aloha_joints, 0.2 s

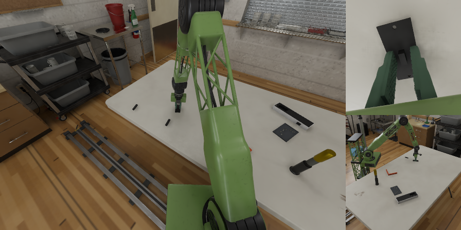R joints -14 45 114 0 21 16, 766 181 1, 0 1 -100, -5 -100 -1, 21. Torso joints 587. Base. Head 2 48. Camera 19 197 747, 67 2 -74, 3 -100 0
[-0.251, 0.793, 1.992, 0.003, 0.359, 0.285, 0.21, 0.587, 0.000, 0.000, 0.000, 0.034, 0.836]

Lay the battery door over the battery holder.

[-0.252, 0.793, 1.992, 0.003, 0.360, 0.285, 0.02, 0.587, 0.000, 0.000, 0.000, 0.034, 0.836]
